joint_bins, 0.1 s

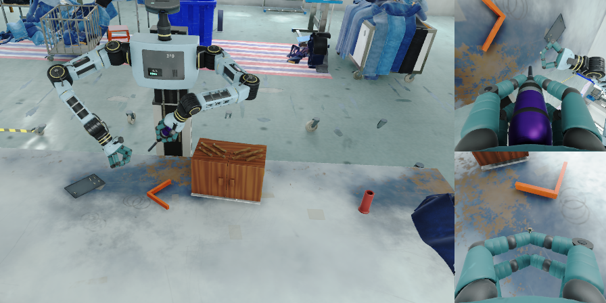R joints 64 60 -98 104 -82 31 -130, 446 -131 840, 17 61 -77, 94 -33 -6, 0, tips 19 -5 108, 19 5 109, -19 6 109, -19 -6 109. L joints 77 42 -81 97 -69 69 -42, 451 37 1008, -18 -58 -79, 2 -81 59, 9, tips 18 12 129, 19 -13 130, -19 -6 129, -19 6 130. Torso joints 739. Base. Camera 1777 289 1832, -83 2 -56, -1 100 5

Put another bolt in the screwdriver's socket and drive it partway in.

124 127 129 129 138 121 113 0 128 128 128 128 128 128 128 128 128 128 128 128 130 125 122 126 129 122 127 0 128 128 128 128 128 128 128 128 128 128 128 128 126 128 128 128
